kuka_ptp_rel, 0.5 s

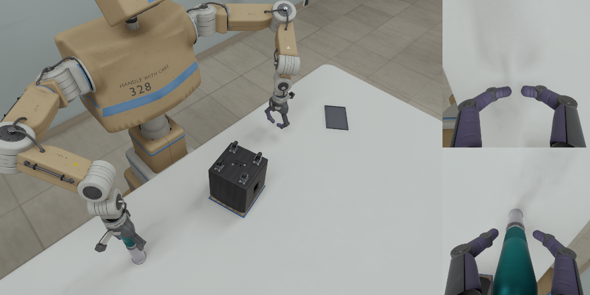R joints 110 43 -125 93 -66 13 -63, 415 -358 127, -1 2 -100, -93 -37 0, 60, tips 0 -40 146, 0 38 146. L joints 92 60 -116 106 -65 -7 -46, 331 402 40, 0 0 -100, 100 0 0, 14, tips 0 16 130, 0 -15 131. Torso joints 493. Base. Camera 915 -417 1038, -49 42 -76, 67 74 -2

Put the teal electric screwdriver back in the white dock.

R: PTP_REL {A1 4.84, A2 0.37, A3 1.35, A4 1.22, A5 -4.45, A6 3.18, A7 0.11}
R: GRIP(69.5)
R: SET_thumb({thumb_x 0.0, thumb_y -4.2, thumb_z -0.4})
R: SET_index({index_x 0.0, index_y 4.2, index_z 0.0})
L: GRIP(14.2)
